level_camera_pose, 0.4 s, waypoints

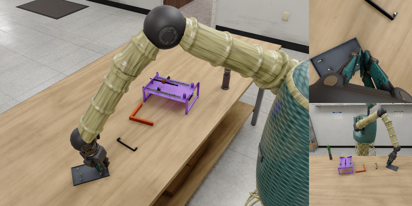R -241 909 774, 12 95 29, 92 0 -39, 10. Base. Camera 946, -2 61 79, 100 3 0
R440727443512595529592500461010 B500500500

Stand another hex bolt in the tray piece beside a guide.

R439730443512595529592500461010
